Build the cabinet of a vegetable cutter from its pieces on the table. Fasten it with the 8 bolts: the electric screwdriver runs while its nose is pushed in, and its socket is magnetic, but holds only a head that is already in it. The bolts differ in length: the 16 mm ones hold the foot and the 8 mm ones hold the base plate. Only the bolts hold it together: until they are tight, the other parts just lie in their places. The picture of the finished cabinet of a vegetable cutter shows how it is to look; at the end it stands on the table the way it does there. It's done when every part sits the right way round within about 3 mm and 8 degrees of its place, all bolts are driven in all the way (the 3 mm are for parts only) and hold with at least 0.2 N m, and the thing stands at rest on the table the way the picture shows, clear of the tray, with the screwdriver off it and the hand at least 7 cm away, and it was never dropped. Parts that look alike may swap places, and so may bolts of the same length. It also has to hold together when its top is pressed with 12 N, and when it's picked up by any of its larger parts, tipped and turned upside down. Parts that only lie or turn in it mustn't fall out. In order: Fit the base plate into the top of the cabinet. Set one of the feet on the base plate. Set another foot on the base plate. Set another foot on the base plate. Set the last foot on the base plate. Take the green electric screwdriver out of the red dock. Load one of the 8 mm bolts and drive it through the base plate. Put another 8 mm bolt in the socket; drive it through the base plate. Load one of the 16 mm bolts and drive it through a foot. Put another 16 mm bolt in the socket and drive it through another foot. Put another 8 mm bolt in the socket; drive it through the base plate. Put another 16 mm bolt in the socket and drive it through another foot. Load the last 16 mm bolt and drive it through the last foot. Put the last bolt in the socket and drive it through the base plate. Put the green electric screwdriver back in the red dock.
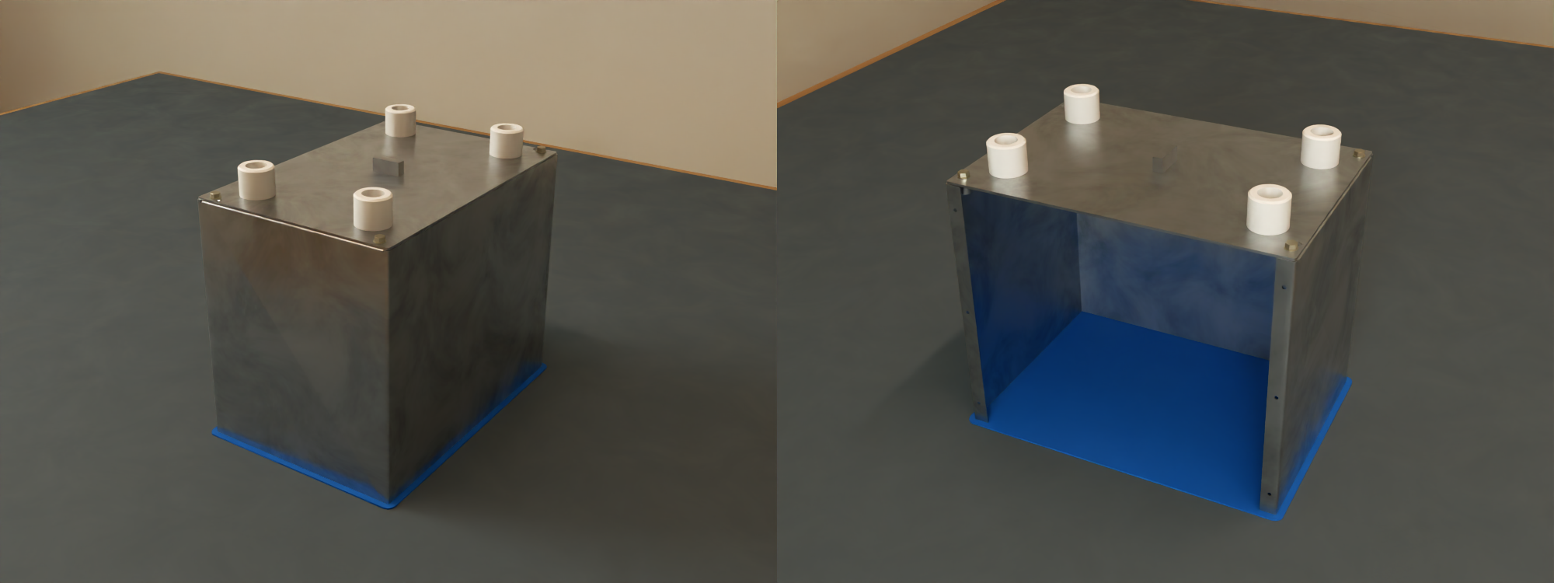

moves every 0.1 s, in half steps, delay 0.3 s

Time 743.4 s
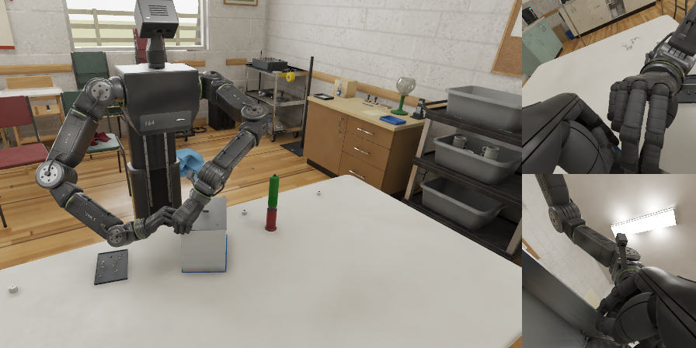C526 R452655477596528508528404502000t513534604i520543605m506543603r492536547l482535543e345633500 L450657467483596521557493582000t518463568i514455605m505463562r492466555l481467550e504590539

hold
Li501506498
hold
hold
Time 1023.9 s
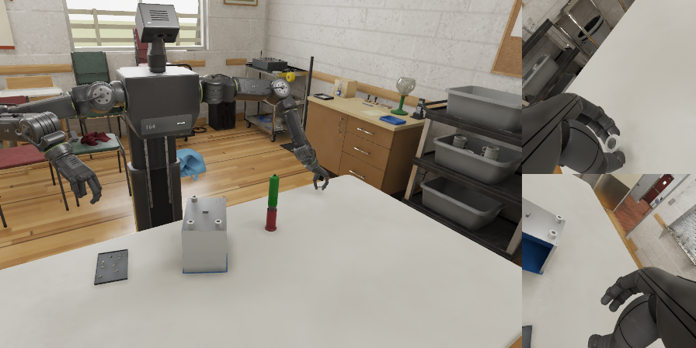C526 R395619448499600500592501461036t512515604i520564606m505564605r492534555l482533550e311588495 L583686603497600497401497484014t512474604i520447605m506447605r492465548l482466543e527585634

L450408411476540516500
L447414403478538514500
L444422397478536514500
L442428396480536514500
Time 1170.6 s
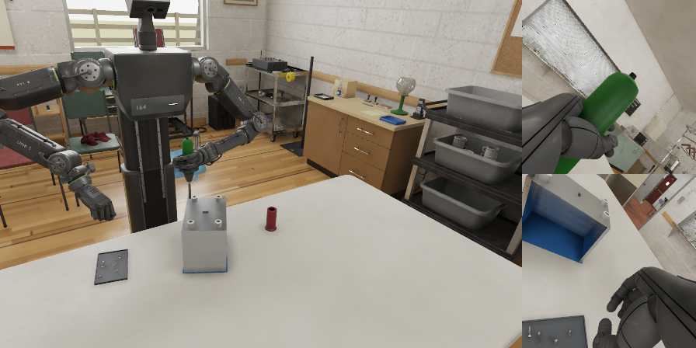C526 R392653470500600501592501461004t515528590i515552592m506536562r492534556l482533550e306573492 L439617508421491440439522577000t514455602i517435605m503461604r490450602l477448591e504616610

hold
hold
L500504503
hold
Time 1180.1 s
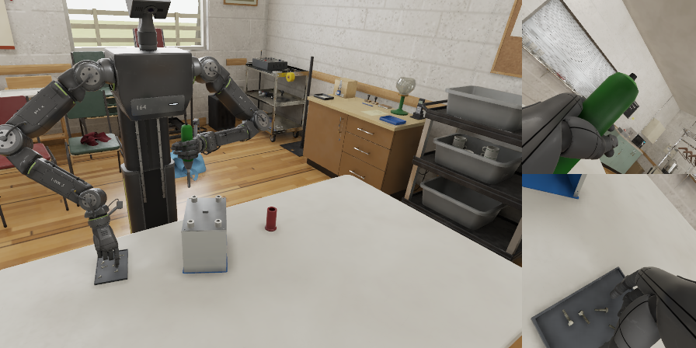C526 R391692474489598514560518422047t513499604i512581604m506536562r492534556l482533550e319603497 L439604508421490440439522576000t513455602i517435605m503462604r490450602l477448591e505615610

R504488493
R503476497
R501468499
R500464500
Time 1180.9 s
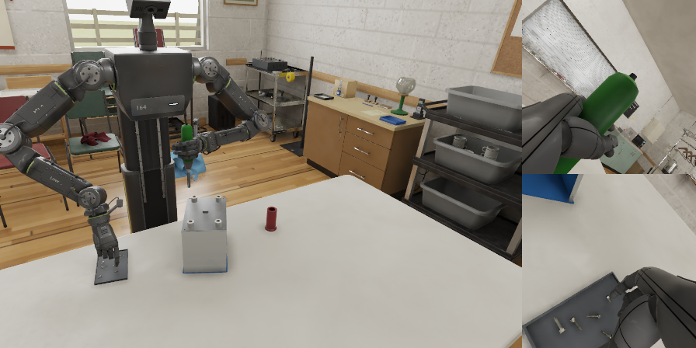C526 R392688472489598514560518422047t513499604i512581604m506536562r492534556l482533550e319602496 L439604508421490440439522576000t513455602i517435605m503462604r490450602l477448591e505615610

hold
R500498503
Lm502513493
hold
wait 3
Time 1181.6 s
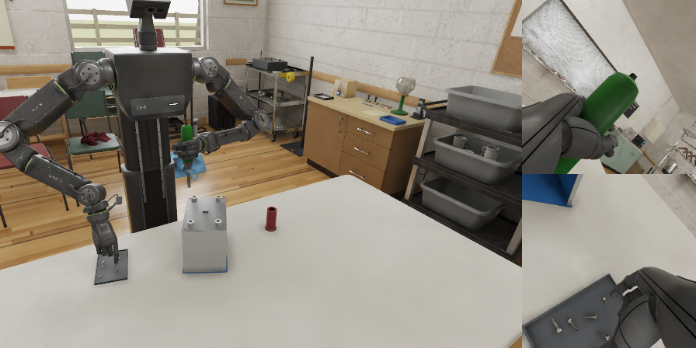C526 R392686472489598514560518422047t513499604i512581604m506536562r492534556l482533550e318601495 L439604508421490440439522576000t513455602i517435605m503462604r490450602l477448591e505615610

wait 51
R499498501500502500500
R499496501500504497500t499502497i500496495
R499492499500510494500t499506492i500490489
R499490496500516489500t500511487i501488488
R501492490498524482500t501511489i501490492
R503498486498530476500t501510494i501490497
R507506479500534472500t501510498i501490500
R508514474500538472500t501512499i501488500
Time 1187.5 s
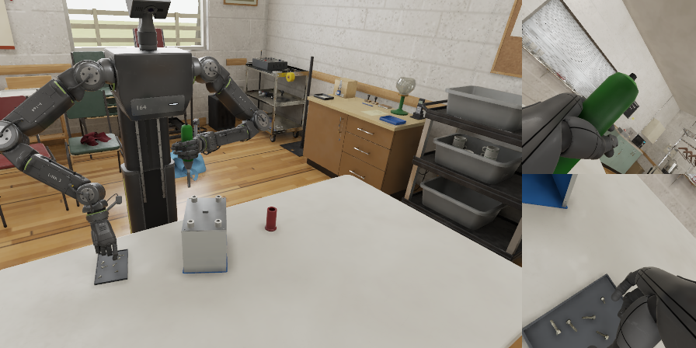C526 R392685471492599515557517420035t513505597i513570595m506536562r492534556l482533550e317600496 L439604508421490440439522576000t513455602i517435605m503462604r490450602l477448591e505615610

R508520472501538470500i501492500
R508524472500538472500i501494500
R505526474500536472500t500504500i500496500e509536534
R504528482498534473500t500501500i500498499
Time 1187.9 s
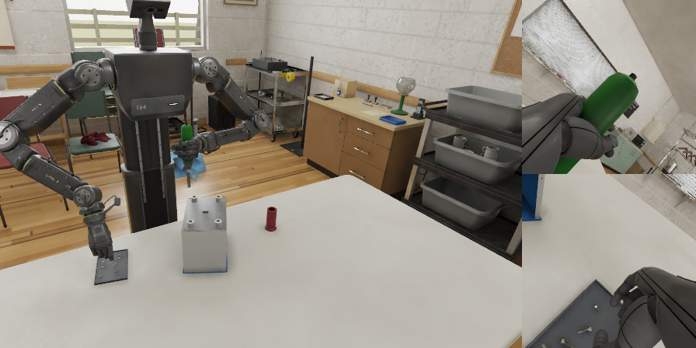C526 R394686468509598515543509410016t514518591i514558592m506536562r492534556l482533550e316602499 L439604508421490440439522576000t513455602i517435605m503462604r490450602l477448591e505615610

R500526489498526479500t500502498i501492496m500500499r500500499l500500499
R499522496497520486500t501511494i503486491m500500497r500500497l500500498
R497514500499510493500t502516491i504483489
R499508501t500496502i499506503m500500499r500500499l500499500
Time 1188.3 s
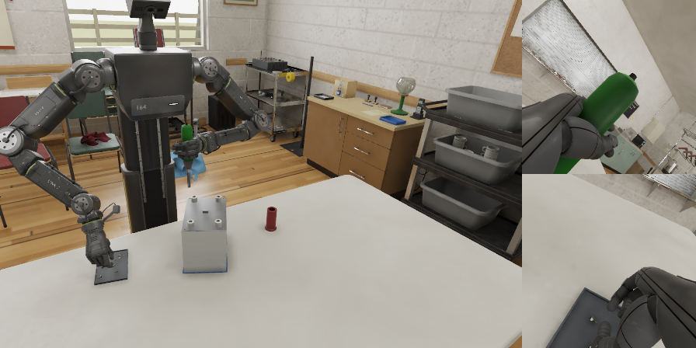C526 R395689463526596512527505404007t514525591i515552592m506536562r492534556l482533550e317608504 L439604508421490440439522576000t513455602i517435605m503462604r490450602l477448591e505615610

Rt500496504i498510506m500500502r500500502l500500502
Rr500500502
Rl500500501
Rm500500501r500500501
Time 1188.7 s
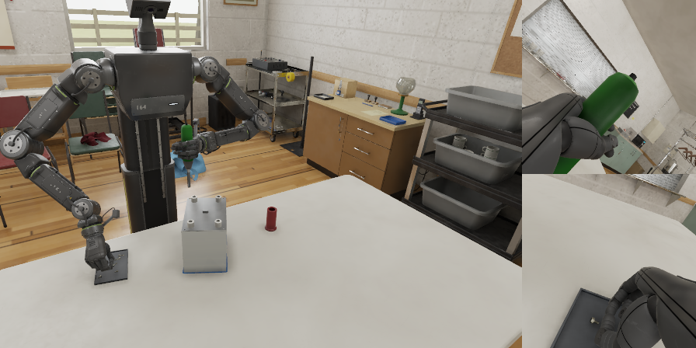C526 R396693462535593508517502401000t515532586i517542586m506536559r492534553l482533548e318612508 L439604508421490440439522576000t513455602i517435605m503462604r490450602l477448591e505615610

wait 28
R500500503
R503504503
R506510503
R509518503
R509526503
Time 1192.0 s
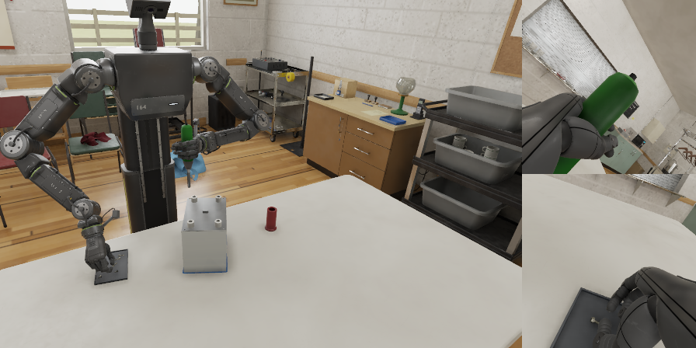C526 R396693462535593508517502401003t515528591i515552592m506536562r492534556l482533550e318612508 L439604508421490440439522576000t513455602i517435605m503462604r490450602l477448591e505615610

R507526504
R504522504
R500514503
R499508501
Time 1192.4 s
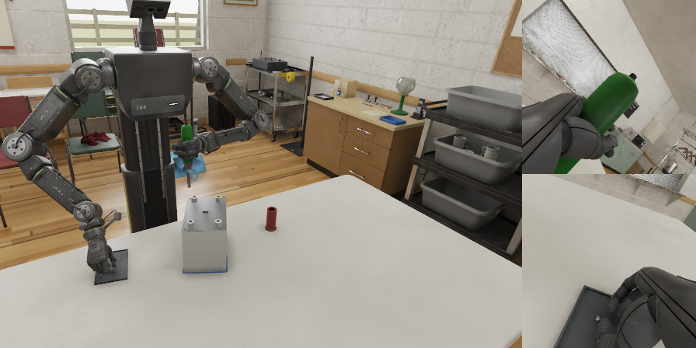C526 R397696462535593508517502401003t515528591i515552592m506536562r492534556l482533550e320614509 L439604508421490440439522576000t513455602i517435605m503462604r490450602l477448591e505615610

hold
hold
R499504501501502499500
Rt499499501
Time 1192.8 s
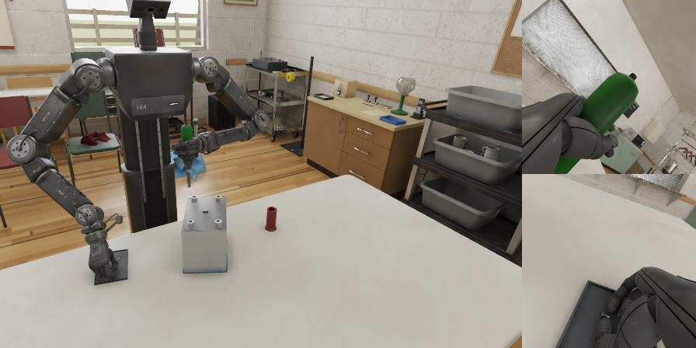C526 R397699462535593508517502401003t515528590i515551591m506536562r492534556l482533550e322616510 L439604508421490440439522576000t513455602i517435605m503462604r490450602l477448591e505615610

hold
R500504503500500500500
Ri499501501
hold
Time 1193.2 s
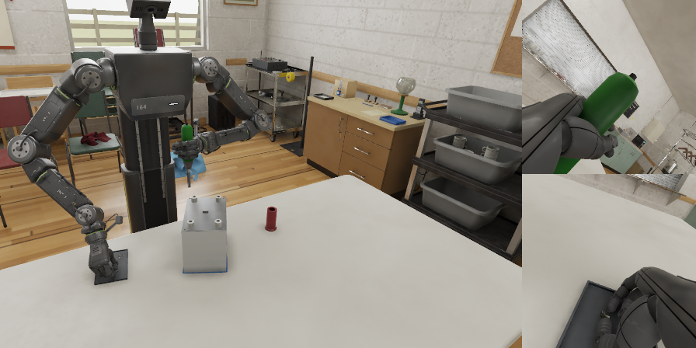C526 R397699462535593508517502401003t515528590i515551591m506536562r492534556l482533550e322616510 L439604508421490440439522576000t513455602i517435605m503462604r490450602l477448591e505615610

hold
Rt498499501i499501502
hold
hold
Rt499499501
hold
hold
Ri499502501
hold
Ri499502502
hold
Rt499498502i499502502
Ri499503502
hold
hold
hold
hold
hold
hold
hold
Ri499503502
Rt500497502
Ri499504502
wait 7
Rt500496502
hold
hold
hold
Ri499505501
hold
hold
Rt499498501i499502501
Rt500502499i500497499r500500499
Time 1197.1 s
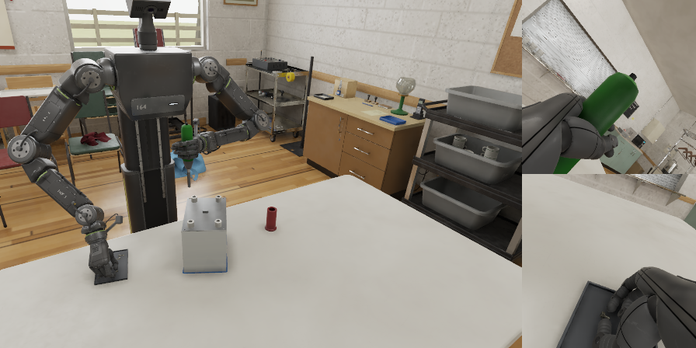C526 R397699462535593508516502401004t515527590i515552591m506536562r492534556l482533550e322616510 L439604508421490440439522576000t513455602i517435605m503462604r490450602l477448591e505615610

Rt500505498i501494498m500500498r500500497l500500498
Rm500500497l501500498
hold
Rt500503500m500500497r500500498l501501498
Rt500502500i500499500m500500497r500500498
Rt500502500i500498500r500500498l500500498
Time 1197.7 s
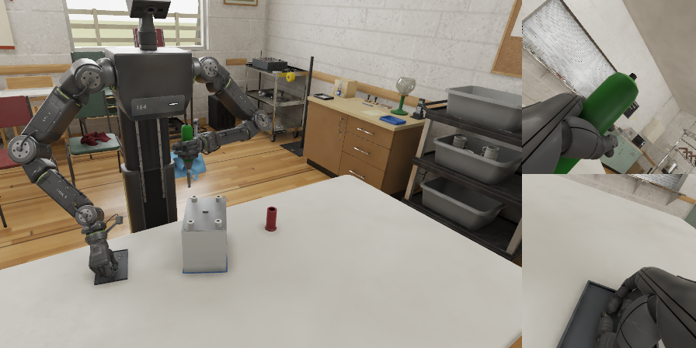C526 R398699462535593508516502401000t515531589i516549590m506536560r492534553l482533548e322616510 L439604508421490440439522576000t513455602i517435605m503462604r490450602l477448591e505615610

Rt500502500m500500497r500500498l500500498
Rt500502500i500498500r500500498
Rm500500498r500500498l500500498
Rt499502500i500498500m500501498r500501498
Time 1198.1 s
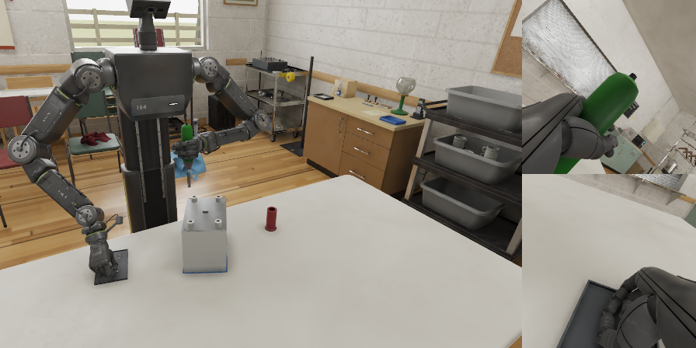C526 R398699462535593508516502401000t515533588i516547589m506536557r492534551l483534547e322616510 L439604508421490440439522576000t513455602i517435605m503462604r490450602l477448591e505615610

Rl500501499
Rt500503499l500501499
R500500503i501497499m500501499r499501499
R500498503l500501499
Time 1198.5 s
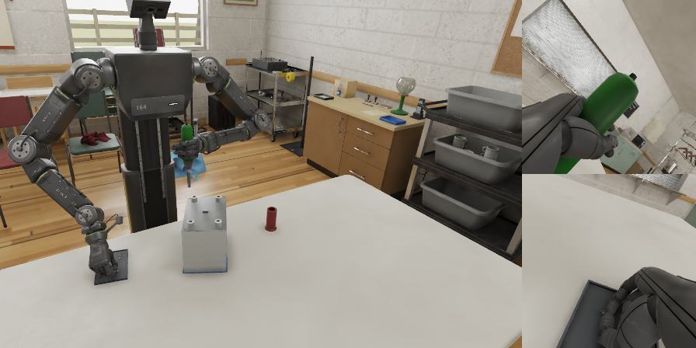C526 R397699462535593508516502401000t516534589i516546589m506537554r492534549l482533544e322616510 L439604508421490440439522576000t513455602i517435605m503462604r490450602l477448591e505615610

R499494501
R499488501i500497499r500501499e493490490 Lm502512494
R499478501t500504499
R500470503 Ll499500500
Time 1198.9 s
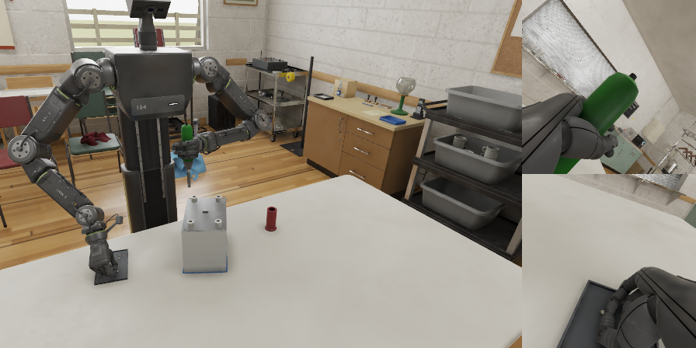C526 R398699462535593508516502401000t515534589i516546590m506538553r491535548l482534543e322616510 L439604508421490440439522576000t513455602i517435605m503462604r490450602l477448591e505615610

R499472501i500496498 Lm502513493
R500478503i501496498
R499486501 Ll501501500
hold
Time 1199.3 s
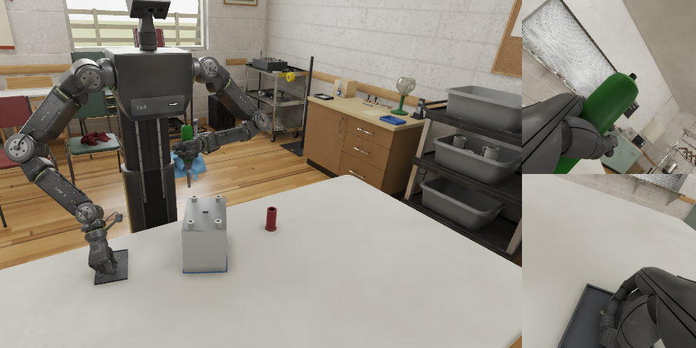C526 R397696462535593508516502401000t515534590i516546591m506538552r492536547l482535543e320614509 L439604508421490440439522576000t513455602i517435605m503461604r490450602l476448591e505615610

Rt501504498
hold
hold
hold
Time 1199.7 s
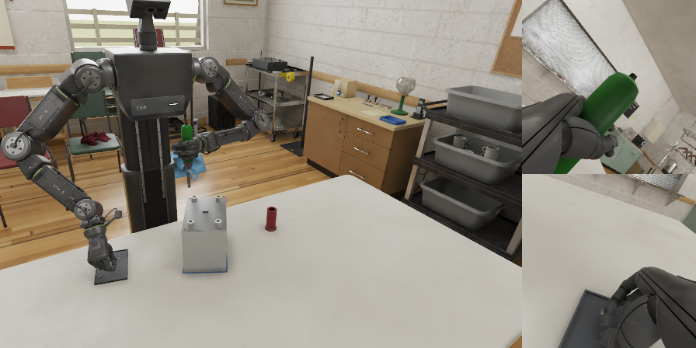C526 R397693462535593508516502401000t515534590i516546591m506538552r492536547l482535543e319613508 L439604508421490440439522576000t513455602i517435605m503461604r490450602l476448591e505615610

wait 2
R501498501
R501496501
R501490504501498496500
R501480504503494489500
R503470508507492479500
R504460510511488472500
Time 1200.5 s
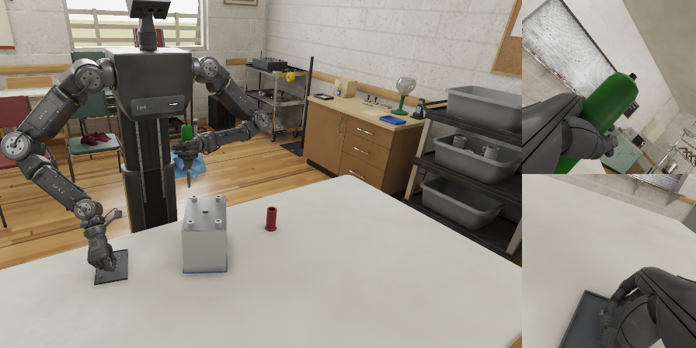C526 R397693462535593508516502401000t515534590i516546591m506538552r492536547l482535543e319613508 L439604508421490440439522576000t513455602i517435605m503461604r490450602l476448591e505615610

R509452514512486465500 L499498501
R516444518514484460500 L499498499500498500500
R521440524515482456500 L497494492497496506500
R526436528517482457500 L494490483494492511500
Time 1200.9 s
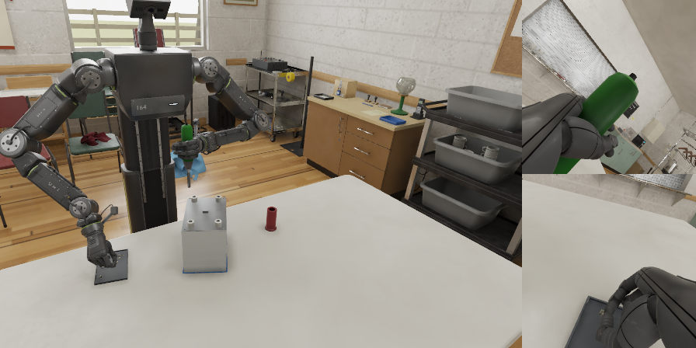C526 R398689463543589513520504402000t515534590i516546591m506538552r492536547l482535543e316610507 L439604508421490440439522576000t513455602i517435605m503461604r490450602l476448591e505615610

R529434531517482457500 L490482470492486520500
R531434534515482456500 L484474456488482527500
R533436535517482455500 L481470445485478533500
R533440532517482455500 L478470437485478535500
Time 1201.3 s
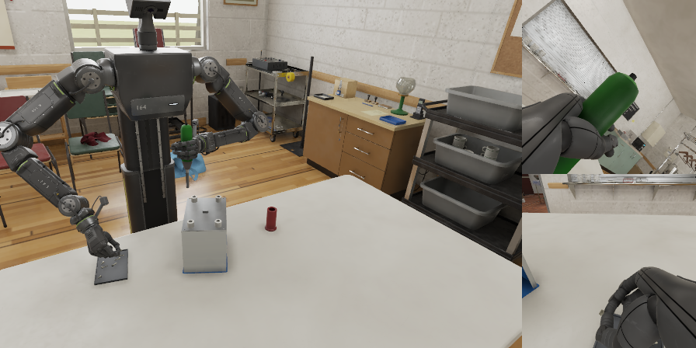C526 R402679467561576524531506405000t516535590i516545591m506538552r492536547l482535543e312604505 L439604507422487439437521575000t513455602i517435605m503461604r490450602l476448591e504617608

R533442529518482456500 L477474438485476535500
R530446527517482457500 L477480444485476535500
R524454524514484460500 L477486455486478534500l501501500
R520462520512486465500 L480494466488482530500
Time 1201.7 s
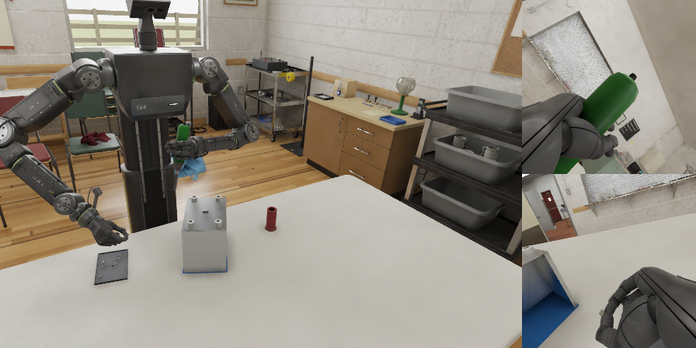C526 R408668473574556537542505409000t516535590i516545591m506538552r492536547l482535543e311601503 L437599498433469433427515566000t513455602i517435605m503461604r490450602l476448591e493626600

R514472517510490473500 L484500479489486523500
R511480511507492482500 L491502489493490516500
R507488507504496490500
hold
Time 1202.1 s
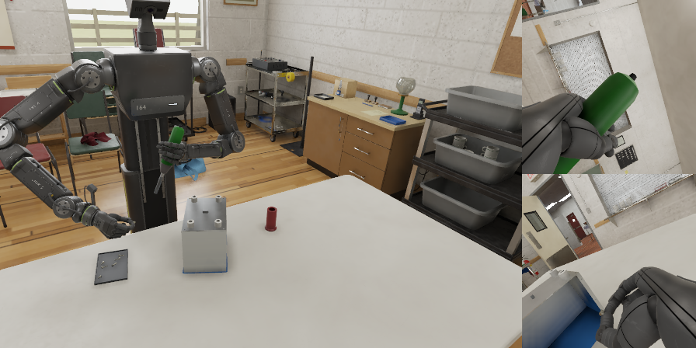C526 R413660477580535548551502414000t516535590i516545591m506538552r492536547l482535543e312601502 L433596489449451429417505556000t513455602i517435605m503461604r490450602l477448591e478632591

hold
hold
R500498503499500499500
hold
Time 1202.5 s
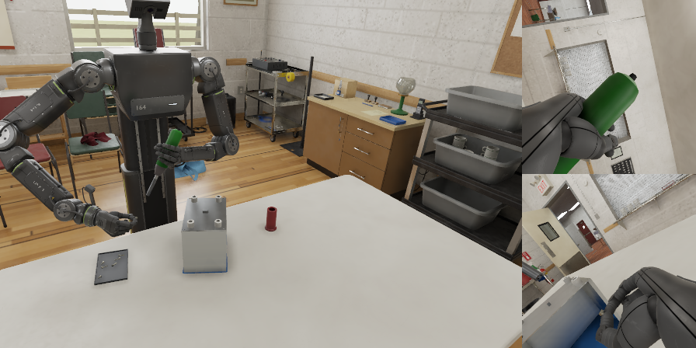C526 R414657478581526552554501416000t516535590i516545591m506538552r492536547l482535543e314602501 L433596487456446429415501552000t513455602i517435605m503461604r490450602l477448591e474633588

hold
R500500503 L500498503
hold
hold
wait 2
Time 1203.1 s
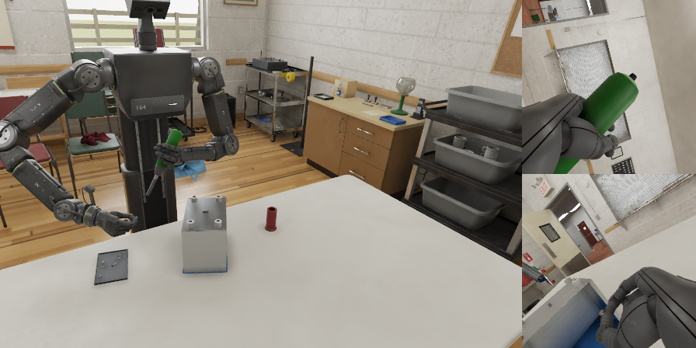C526 R414657478581526552554500416000t516535590i516545591m506538552r492536547l482535543e314602501 L433596487456446429415500552000t513455602i517435605m503461604r490450602l477448591e473633588

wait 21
Rt501505497 Ll499500500
L500498503500498500500
L497504500501496501500
R500498506 L493514496504490504500l501501500
L487530487509482506500
R499498507 L484544482513474507500
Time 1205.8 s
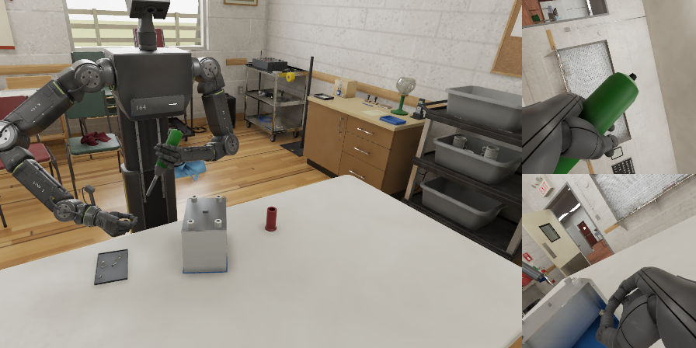C526 R414657478581526552554500416000t516535590i516545591m506538552r492536547l482535543e314602501 L433596487456446428414500552000t513455602i517435605m503461604r490450602l476448591e473633588

L481554479516468510500
R500498506 L481556479517468511500
L483550483514472508500e433502482
Re500504506 L486540489511480506500
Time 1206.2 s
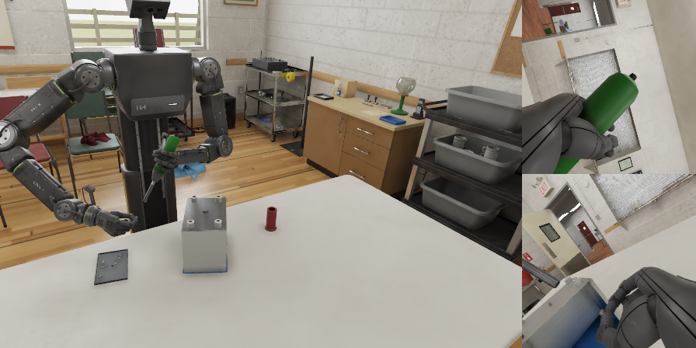C526 R414657478581526552554500416000t516535590i516545591m506538552r492536547l482535543e313602501 L431602484466448422410495542000t513455602i517435605m503461604r490450602l476448591e467635587

L490524496509488503500
L494512500504494501500
hold
L499500501
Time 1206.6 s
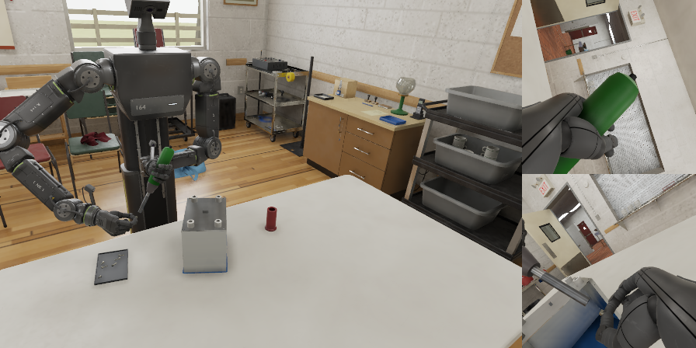C526 R414657478581526552554500416000t516535590i516545591m506538552r492536547l482535543e313602502 L429611481481452414405488528000t513455602i517435605m503461604r490450602l476448591e456635585

hold
hold
hold
hold
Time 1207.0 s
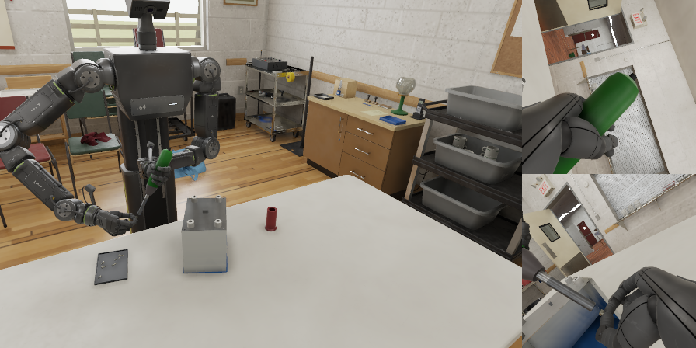C526 R414657478581526552554500416000t516535590i516545591m506538552r492536547l482535543e313603502 L428612481483453414404488526000t513455602i517435605m503461604r490450602l476448591e454635584

hold
hold
hold
hold
hold
Ll501501500
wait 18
Ll500501500
hold
hold
hold
R500498503497502500500
R501498501494504500500
R503496503490506499500
R503496503489506497500
R503496503490506499500
R501498501493506499500
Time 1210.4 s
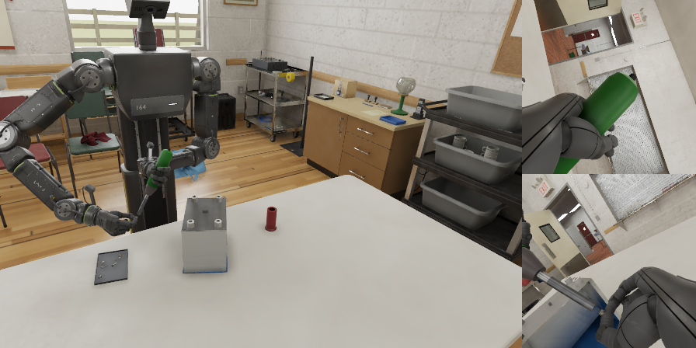C526 R414657478582526551553499415000t516535590i516545591m506538552r492536547l482535543e313603503 L428612480482453414404488526000t513455602i517435605m503461604r490450602l476448591e454635584

R501496501497502500500
R503496503500496500500
R501494504501494501500
R501494504503492503500
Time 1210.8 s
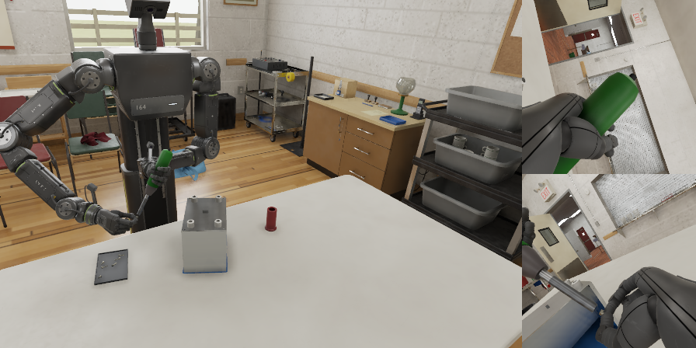C526 R414657478584528547550494414000t516535590i516545591m506538552r492536547l482535543e313604505 L428612481482453414404488526000t513455602i517435605m503461604r490450602l476448591e454635584

R501492504503492503500
R503492503503492503500
R503492503503492503500
R503494503
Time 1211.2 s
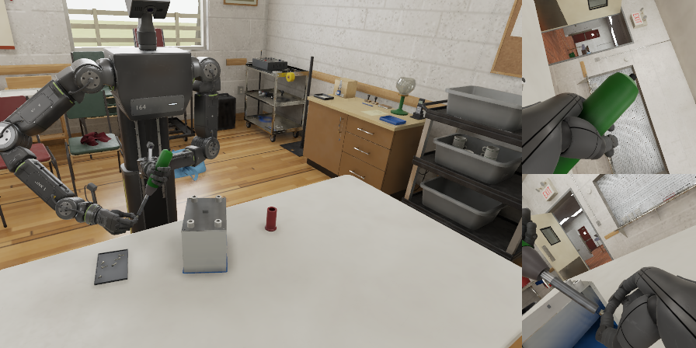C526 R415656478583528548552495415000t516535590i516545591m506538552r492536547l482535543e313604504 L428612480482453414404488526000t513455602i517435605m503461604r490450602l476448591e454635584

R501496504500500500500
R501496504499504499500 Ll501501500
R501496504499502499500
R501496504500500500500
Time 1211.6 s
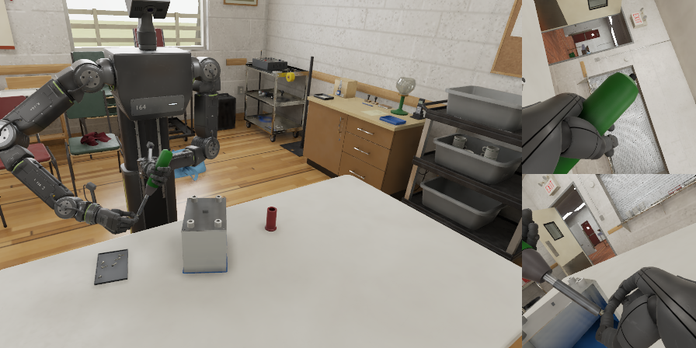C526 R415655478580529553556497417000t516535590i516545591m506538552r492536547l482535543e313602501 L428612480483453414404488526000t513455602i517435605m503461604r490450602l476448591e454635584

hold
R501498504
hold
hold
